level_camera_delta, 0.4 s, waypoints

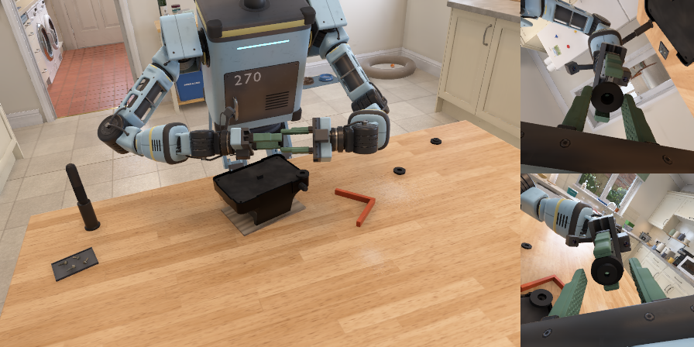R 10 515 978, 100 0 -9, -7 -71 -70, 56. L 30 515 976, -100 1 9, -6 71 -71, 39. Base. Camera 1550, -4 53 85, 100 7 0

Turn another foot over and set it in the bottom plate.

R464498504499501501500 L512486529489501477461 B500500500
